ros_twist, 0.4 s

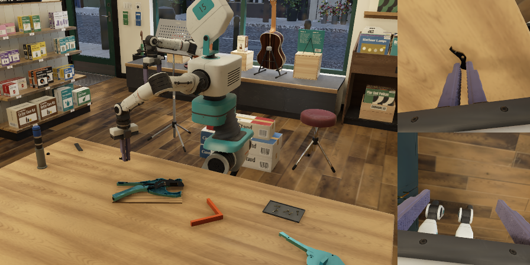R 485 -64 262, 0 0 -100, -1 -100 0, 128. L 292 489 36, -1 0 -100, -46 -89 1, 11. Base. Camera -793 1863 868, 41 -83 -37, -89 -45 1

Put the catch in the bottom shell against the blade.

right_twist: {linear: {x: 0.000, y: 0.000, z: 0.000}, angular: {x: 0.00, y: 0.00, z: 0.00}}
right_gripper: {position: 0.128}
left_twist: {linear: {x: -0.072, y: -0.002, z: 0.007}, angular: {x: 0.01, y: 0.00, z: 1.27}}
left_gripper: {position: 0.000}
cmd_vel: {linear: {x: 0.000, y: 0.000}, angular: {z: 0.000}}
